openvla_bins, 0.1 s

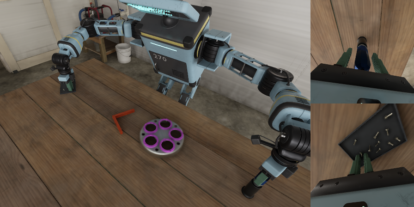R -561 -101 1129, -5 75 66, 4 -66 75, 11. L 381 254 596, -4 75 67, 83 -35 44, 60. Base. Camera 713, 4 -75 -67

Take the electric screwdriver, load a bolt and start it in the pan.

128 128 128 128 128 128 25 128 128 128 128 128 128 139 128 128 128
